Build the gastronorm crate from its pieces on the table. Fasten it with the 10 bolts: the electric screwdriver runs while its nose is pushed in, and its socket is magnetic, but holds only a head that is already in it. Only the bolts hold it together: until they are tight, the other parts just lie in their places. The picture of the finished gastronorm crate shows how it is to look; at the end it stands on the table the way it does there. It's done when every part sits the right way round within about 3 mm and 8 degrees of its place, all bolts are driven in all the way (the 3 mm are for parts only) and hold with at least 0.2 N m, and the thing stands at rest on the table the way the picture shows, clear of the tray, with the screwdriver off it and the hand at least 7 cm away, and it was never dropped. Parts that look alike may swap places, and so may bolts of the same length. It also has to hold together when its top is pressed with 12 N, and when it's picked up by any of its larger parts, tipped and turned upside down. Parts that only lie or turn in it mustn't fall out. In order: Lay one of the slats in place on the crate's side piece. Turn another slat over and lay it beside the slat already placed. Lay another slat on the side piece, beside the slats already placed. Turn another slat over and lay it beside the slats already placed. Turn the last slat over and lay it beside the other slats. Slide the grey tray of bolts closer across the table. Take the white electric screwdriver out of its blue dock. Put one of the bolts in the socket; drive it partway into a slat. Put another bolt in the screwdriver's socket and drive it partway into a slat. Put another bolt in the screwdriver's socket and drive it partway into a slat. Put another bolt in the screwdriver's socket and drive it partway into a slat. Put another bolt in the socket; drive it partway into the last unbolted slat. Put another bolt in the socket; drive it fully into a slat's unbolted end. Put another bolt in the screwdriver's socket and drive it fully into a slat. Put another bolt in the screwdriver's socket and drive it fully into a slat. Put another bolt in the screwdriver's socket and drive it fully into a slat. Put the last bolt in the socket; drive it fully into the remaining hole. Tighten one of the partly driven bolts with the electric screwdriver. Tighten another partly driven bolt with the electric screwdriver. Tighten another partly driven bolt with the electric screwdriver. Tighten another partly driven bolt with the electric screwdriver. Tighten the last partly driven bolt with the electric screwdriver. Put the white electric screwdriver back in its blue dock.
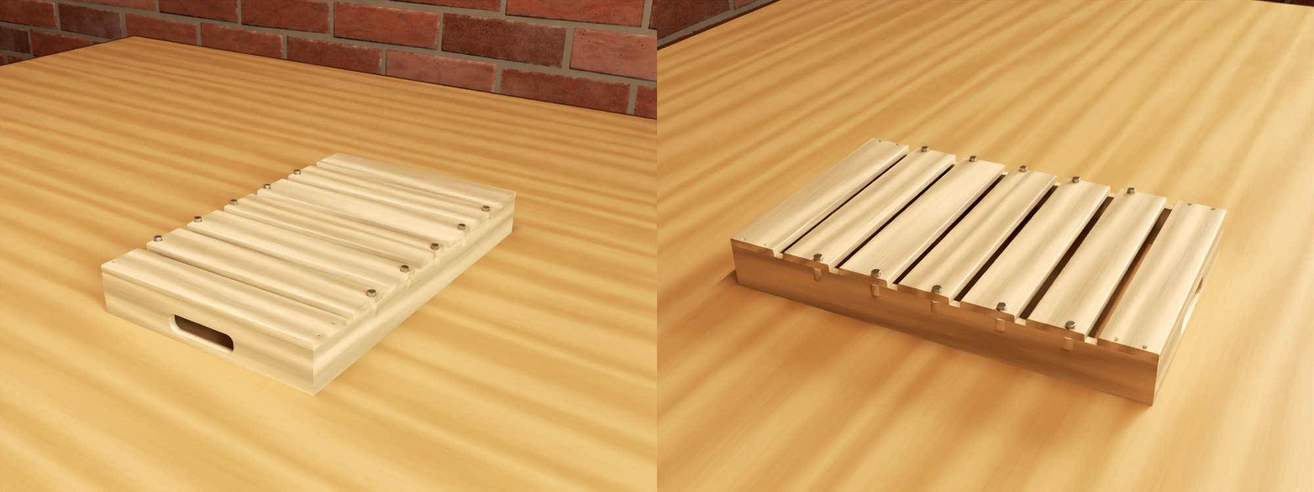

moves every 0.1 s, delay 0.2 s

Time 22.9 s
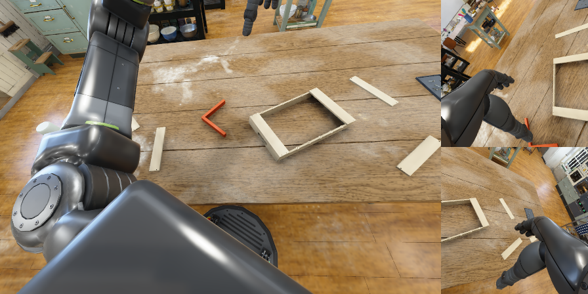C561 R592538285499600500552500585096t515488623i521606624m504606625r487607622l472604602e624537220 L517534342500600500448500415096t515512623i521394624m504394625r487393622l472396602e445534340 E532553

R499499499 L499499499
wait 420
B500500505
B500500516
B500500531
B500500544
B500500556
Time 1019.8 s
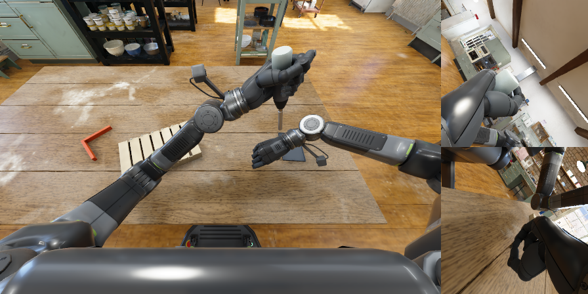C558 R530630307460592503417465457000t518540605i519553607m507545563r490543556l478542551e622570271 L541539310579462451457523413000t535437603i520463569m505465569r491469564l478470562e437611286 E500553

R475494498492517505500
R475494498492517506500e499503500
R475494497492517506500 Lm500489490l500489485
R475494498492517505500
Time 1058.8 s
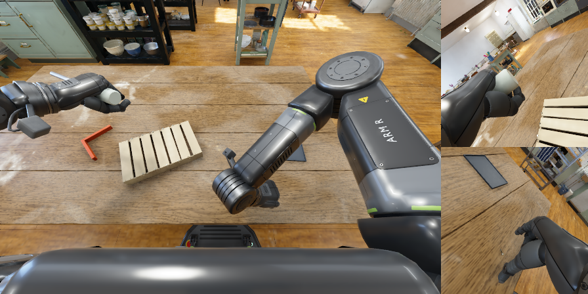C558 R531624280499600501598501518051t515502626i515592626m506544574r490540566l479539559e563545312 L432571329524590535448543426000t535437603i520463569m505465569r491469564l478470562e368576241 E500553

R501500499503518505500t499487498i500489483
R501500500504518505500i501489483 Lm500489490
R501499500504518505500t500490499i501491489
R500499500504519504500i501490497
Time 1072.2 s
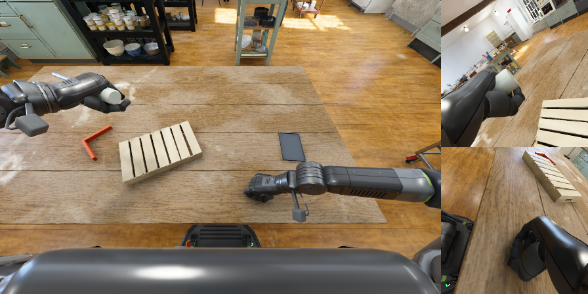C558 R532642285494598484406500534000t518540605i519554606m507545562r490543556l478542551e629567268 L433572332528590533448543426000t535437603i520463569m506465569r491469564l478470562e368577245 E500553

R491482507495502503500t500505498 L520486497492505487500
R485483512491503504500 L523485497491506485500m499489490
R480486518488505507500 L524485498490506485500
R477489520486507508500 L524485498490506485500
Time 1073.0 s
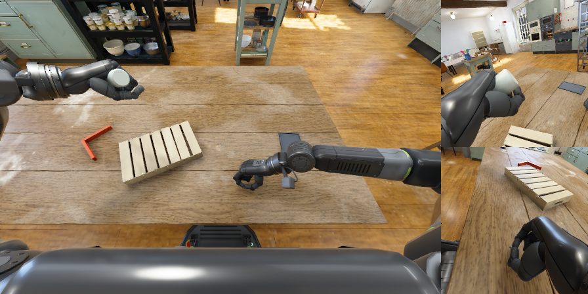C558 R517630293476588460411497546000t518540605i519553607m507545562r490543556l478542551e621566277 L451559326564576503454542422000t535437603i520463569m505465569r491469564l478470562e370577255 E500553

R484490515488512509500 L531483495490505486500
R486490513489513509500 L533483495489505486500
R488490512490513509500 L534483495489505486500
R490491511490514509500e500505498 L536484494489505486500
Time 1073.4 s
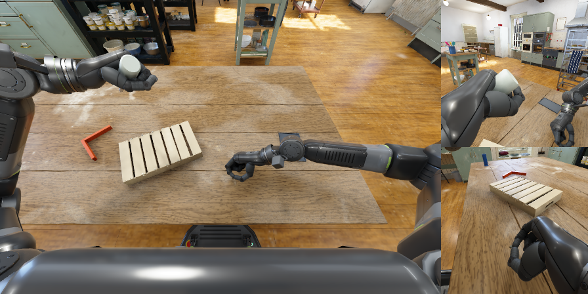C558 R509625299457576450421495561000t518540605i519553607m507545562r490543556l478542551e618570280 L464552324579561487457539419000t535437603i520463569m505465569r491469564l478470562e376582264 E500553

R493491510491515509500 L538484493489505486500
R495491509491515510500 L541483492489504486500m500488491
R497490508492515510500i501495497 L543484491489504486500i500491487
R499490507493515510500 L546486491489504486500
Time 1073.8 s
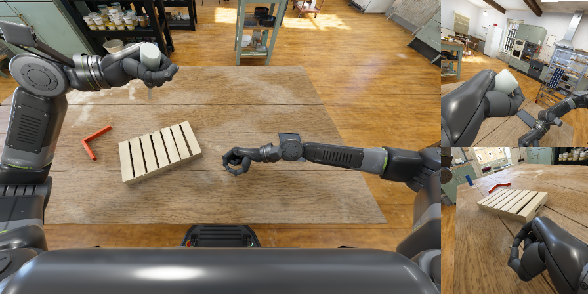C558 R506622302438562452436495577000t518540605i519553607m507545562r490543556l478542551e620573275 L482546320587540472457534416000t535437603i520463569m505465569r491469564l478470562e385587274 E500553

R501490506494516510500 L547487492489503486500
R502490505494516510500 L549488491489503486500
R504489506494515510500 L549489491490504485500
R505489506495515511500 L549492491490504485500
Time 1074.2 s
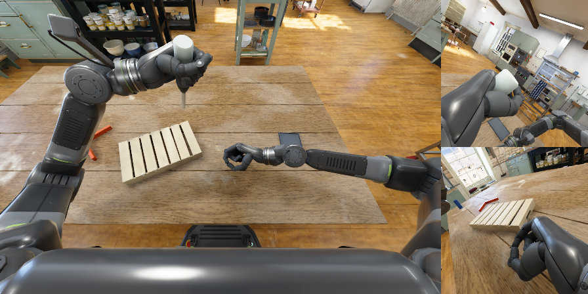C558 R506619309420548463455496589000t518540605i519553607m507545562r490543556l478542551e623575274 L502541319591516462459528413000t535437603i520463569m505465569r491469564l478470562e398594285 E500553

R507489506496515512500t501505498 L549494492491504485500
R509488505496514512500 L548494492491504485500
R511489504497511512500 L543495493492504486500
R512489505498510512500 L537497494493504488500i501491487
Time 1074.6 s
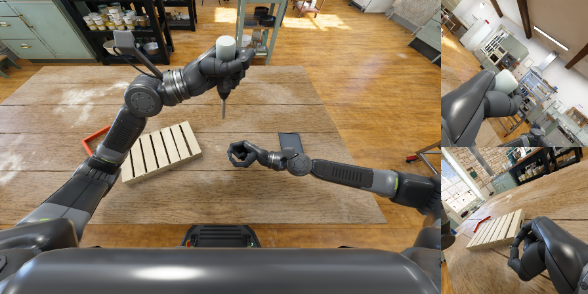C558 R509614312408532477475496597000t518540606i519553607m507545562r490543556l478542551e625582263 L522537316589490455459525412000t535437603i520463569m505465569r491469564l478470562e418603291 E500553

R514490505498508512500 L533498495494503489500
R517489506498506512500 L530498496495503490500e527505501
R520490507498505512500e484529459 L527499497496503491500
R527489509497502514500 L521499498497502493500
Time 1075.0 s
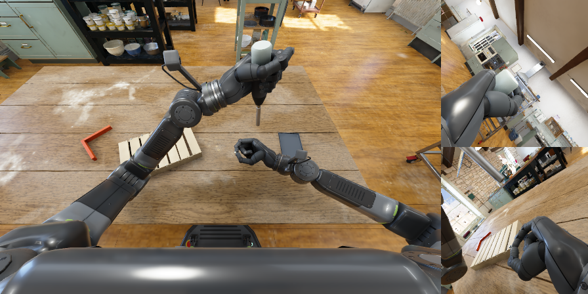C557 R515609315402515487487496599000t518541606i519553607m507545562r490543556l478542551e621597244 L536536314583471452458523412000t535437603i520463569m505465569r491469564l478470562e433608290 E500553

R534489510497498517500 L516500498497502495500
R541490509496494517500 L508500499e507500502
R544491506496492515500e488513490
R540491504496491512500e490510495
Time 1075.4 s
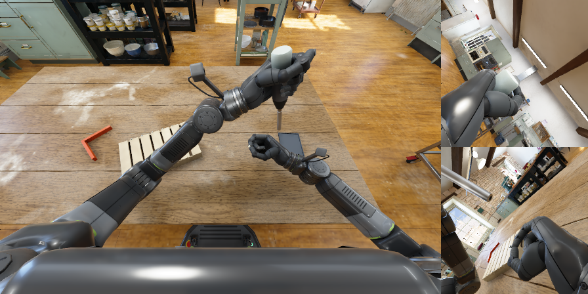C558 R526607315401493485485498599000t518541606i519553607m507545562r490543556l478542551e612609229 L541538309579462451457523413000t535437603i520463569m505465569r491469564l478470562e437611287 E500553

R532492501497492509500e490509499 L499499500500500500500
R520492500498494506500 Ll500489485
R509493499e495504501
R502495500 Lr498488490
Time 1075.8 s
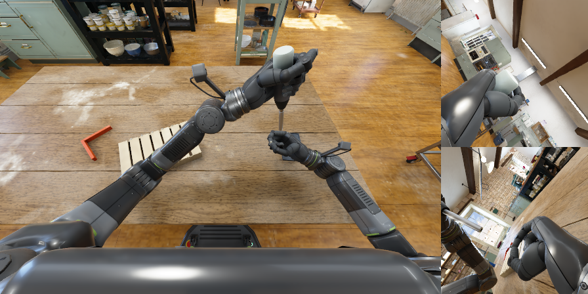C558 R540603315405479476475500597000t518541606i519553607m507545562r490543556l478542551e609612227 L541538309579462452458523412000t535437603i520463569m505465569r491469564l478470562e437611286 E500553

R499498499500499500500
R499499500
hold
hold
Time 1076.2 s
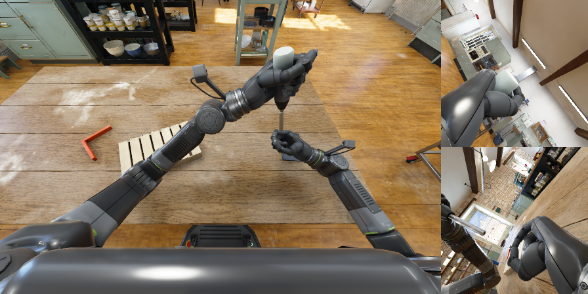C558 R541603315406478475474500597000t518541606i519553607m507545562r490543556l478542551e608613228 L541538309579462452458523412000t535437603i520463569m505465569r491469564l479470562e437611287 E500553

Lm500489490
hold
Lr499488490
hold
hold
hold
hold
Li502491487
hold
Lm500488491
Ll499489486
Li501491487
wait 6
R499499499500503500500 L500499499501500501500i500491487
R500499499500505500500 L503500499501499503500
R500499499500509500500 L507503498502498505500l500489485
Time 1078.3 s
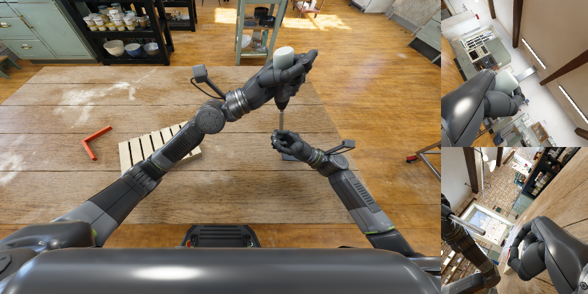C558 R541602315405478476475500597000t518541606i519553607m507545562r490543556l478542551e608613227 L541538309579462452458523412000t535437603i520463569m506465569r491469564l478470562e437611287 E500553

R500499499500512500500 L511505498502497507500
R499499499500512500500 L515507498502496510500
R499499499500509500500 L517509498501495512500
R499499499500505500500 L518510498501494512500
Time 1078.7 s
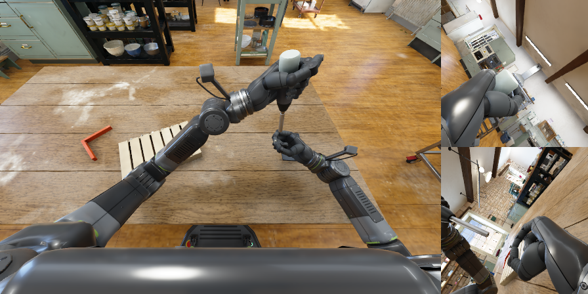C558 R541602315403479490489500599000t518541606i519553607m507545562r490543556l478542551e606614220 L546541309584471454459521411000t535437603i520463569m506465569r491469564l479470562e442612285 E500553

R499499500 L518511498502495512500e518501498
L516510498502496510500l499489485e508496505
L512511499501496508500e500494508
Rt501505497 L507510499501497506500
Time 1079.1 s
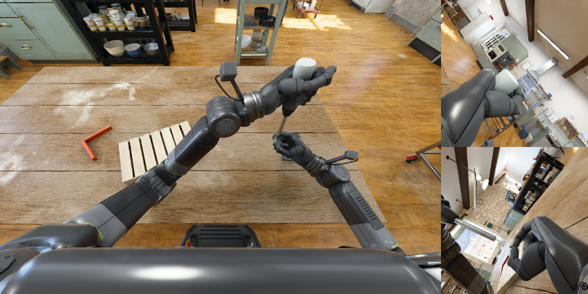C558 R543599317403478495494500600000t518541606i519553607m507545562r490543556l478542551e606610219 L556543310590485459461516409000t535437603i520463569m506465569r491469564l478470562e450609286 E500553

L503508499i501491487e495497504
L501506499
L499504499
L499503499500500501500
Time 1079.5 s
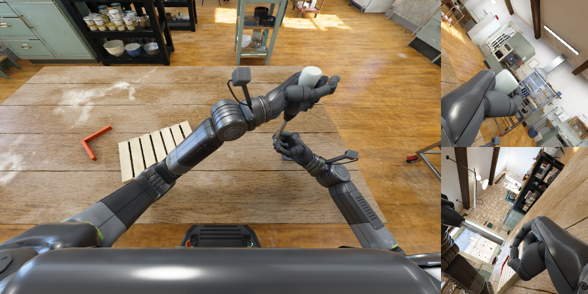C558 R541602316403478494494500600000t518541606i519553607m507545562r490543556l478542551e606614218 L557551308592489462464515408000t535437603i520463569m506465569r491469564l478470562e447612286 E500553

hold
hold
L498499500
Lm499489490
hold
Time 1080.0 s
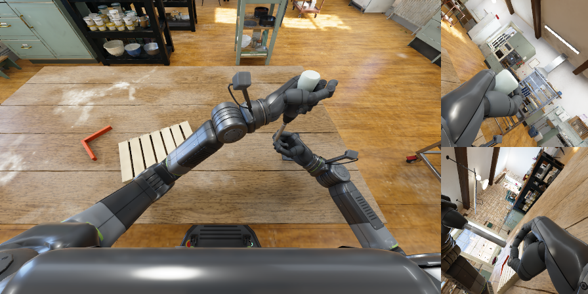C558 R541602316403478494494500600000t518541606i519553607m507545562r490543556l478542551e606614218 L557552308592490462464514408000t535437603i520463569m506465569r491469564l478470562e447613285 E500553

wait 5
Lr498488490
Lm500489491
hold
hold
hold
Ll500489484
Lr499488490
Li502491487
hold
hold
hold
hold
Li501491487
hold
Ll499489485
hold
L499500500
L500501501
L500503501
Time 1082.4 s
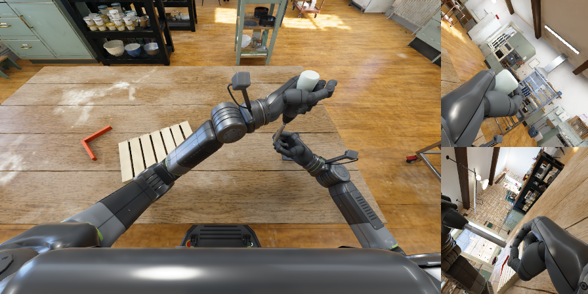C558 R541602316403478494494500600000t518541606i519553607m507545562r490543556l478542551e606614218 L556552308592490462464514408000t535437603i520463569m505465569r491469564l478470562e447613285 E500553

L499503500i500491487
L499503500
L499502500
L499501500
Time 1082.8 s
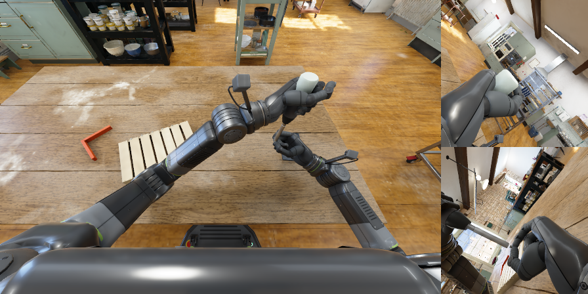C558 R541602316403478494494500600000t518541606i519553607m507545562r490543556l478542551e606614218 L557554308592490462464514408000t535437603i520463569m505465569r491469564l478470562e446613285 E500553

L499500499
hold
hold
hold
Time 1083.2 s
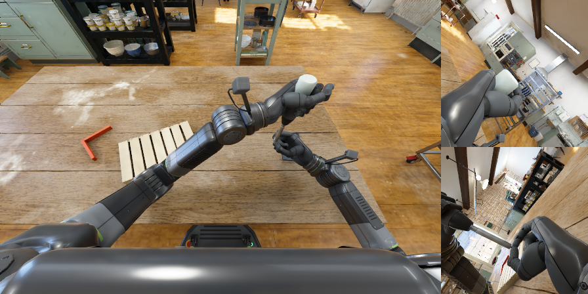C558 R541602316403478494494500600000t518541606i519553607m507545562r490543556l478542551e605614218 L557554308592490462464514408000t535437603i520463569m505465569r491469564l478470562e446613284 E500553

L499497500
L499494500l500489485
L498491500i501491487
L498489500
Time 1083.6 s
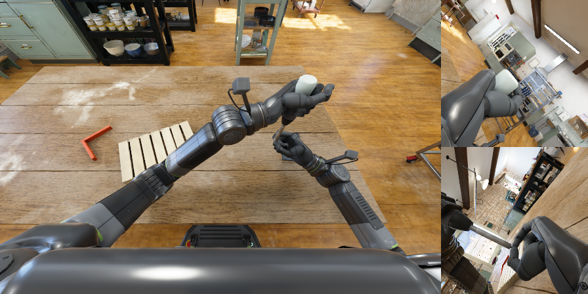C558 R541602316403478494494500600000t519541606i520553607m507545562r490543556l478542551e605614218 L557554308592490462464514408000t535437603i520463569m505465569r491469564l478470562e446613285 E500553

L499489500m500488491
Rt500506497 L499491500
L498493499
hold
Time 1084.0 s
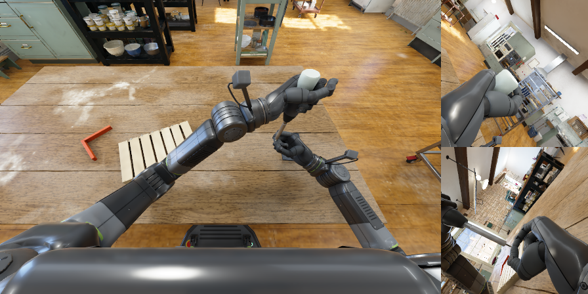C558 R541602316403478494494500600000t519541605i520552606m507545562r490543556l478542551e606614218 L557551309592489462464514408000t535437603i520463569m505465569r491469564l479470562e448612286 E500553

L499499500
hold
hold
hold
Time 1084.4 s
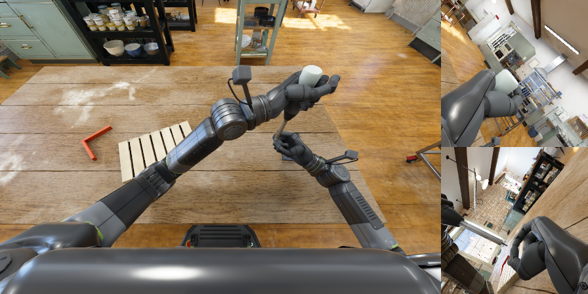C558 R541602316403478494494500600000t519542605i520552606m507545562r490543556l478542551e606614218 L557550309592490462464514408000t535437603i520463569m506465569r491469564l479470562e448612286 E500553

hold
Lm500489491
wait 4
Ll499489485
hold
hold
hold
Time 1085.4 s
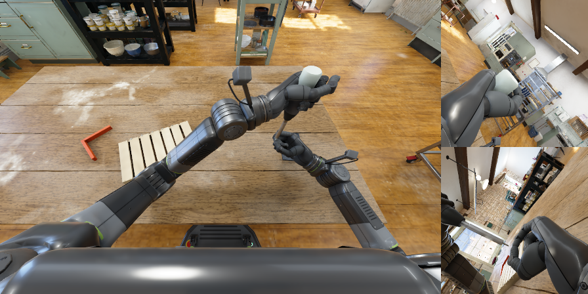C558 R541602316403478494494500600000t519542605i520552606m507545562r490543556l478542551e606614218 L557550309592490462464514408000t535437603i520463569m506465569r491469564l478470562e448612286 E500553

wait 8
Li502491487
hold
hold
Ll500489485
hold
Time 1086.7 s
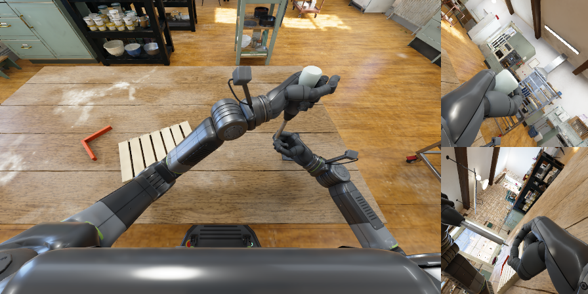C558 R541602316403478494494500600000t519542605i520552606m507545562r490543556l478542551e606614218 L557550309592490462464514408000t535437603i520463569m505465568r491469564l479470562e448612286 E500553

Li501491487m499489490
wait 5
Li500491487
hold
hold
hold
Lm500488491
hold
hold
Ll499489485
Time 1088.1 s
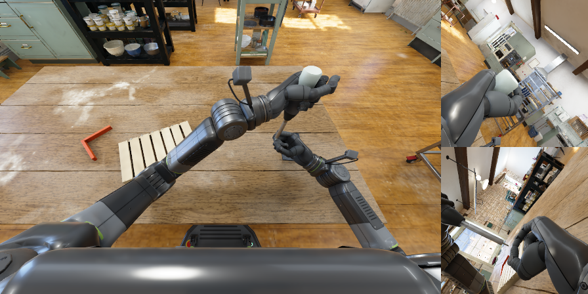C558 R541602316403478494494500600000t519542605i520552606m507545562r490543556l478542551e606614218 L557550309592490462464514408000t535437603i520463569m505465569r491469564l479470562e448612286 E500553

hold
Rt500504498 L498499500i501491487
Rt499498500i499503500m500499503r500499502l501499501 L493500500500501501500
Rt497486503i498515502m500498507r500499503l501499503 L485502501499501502500
Rt497476502i496525502m499500508r500498508l501497506 L472506503499502504500
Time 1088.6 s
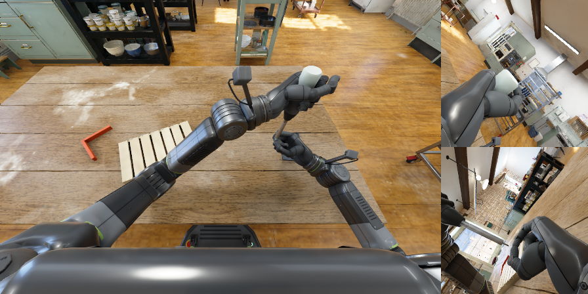C558 R541602316403478494494500600000t519542606i520552606m507545562r490543556l478542551e606614218 L556550309592490462464514408000t535437603i520463569m505465569r491469564l478470562e447612286 E500553

Rt498478501i497521501m499500509r500499505l501498507 L461510505498503506500
Rt498486499i498513499 L452512507498504507500
Rt500494499r500500502l500500502 L448514507498504507500
Rr500500502l500500501 L446515506499504506500r498488490
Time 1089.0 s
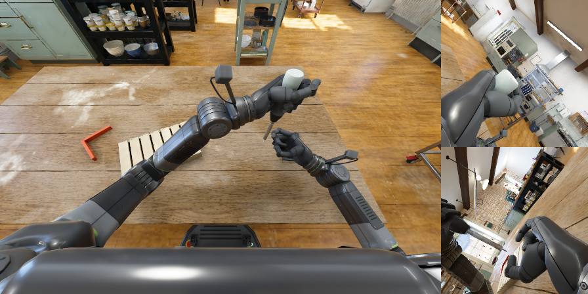C558 R541602316403478494494500600025t516520607i516575608m506544572r490541563l479539558e605614218 L544554310591494460460509409000t535437603i520463569m505465569r491469564l478470562e429609288 E500553

Rr500500502 L446516504500504506500
Rr500500502 L446516502501503504500
L446517499502503503500
Rr500499501 L445518497502503501500
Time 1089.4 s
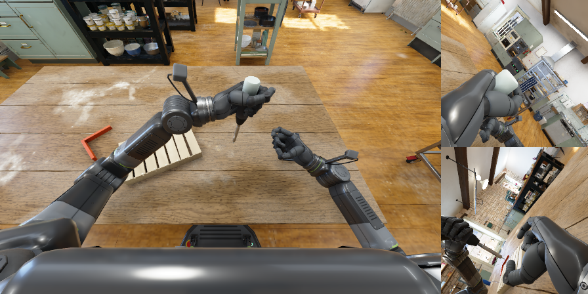C558 R541602316403478494494500600030t516516607i516578607m506544574r490541565l479539559e606614218 L523561312589500455455504411000t535437603i520463569m505465569r491469564l478470562e405602283 E500553

L446518496503503499500
L447518497503503496500
L448517497502502494500r499488490
L450517498502502492500
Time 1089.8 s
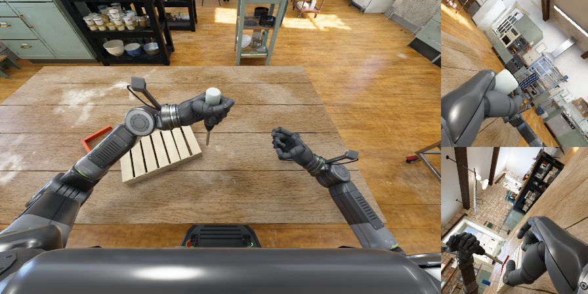C558 R542602316403479494494500600030t516516607i516578607m506544574r490540566l479539559e606614218 L501569311588501453453506412000t535437603i520463569m505465569r491469564l478470562e391604266 E500553

L455517498501502492500
L466517499501502493500
L478516500501502495500
L489514501
